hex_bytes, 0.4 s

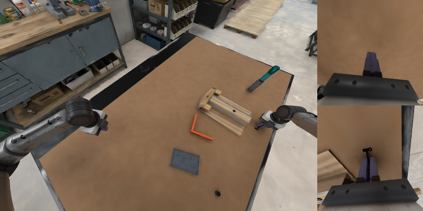R 647 642 229, 0 100 0, 64 0 -77, 5. L -269 500 163, 1 100 0, 20 0 98, 0. Base. Head 0 60. Camera 660, 0 87 50, 100 0 0

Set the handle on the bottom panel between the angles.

8007FE7E7800800800F41800800800800800800FF1800800800800800
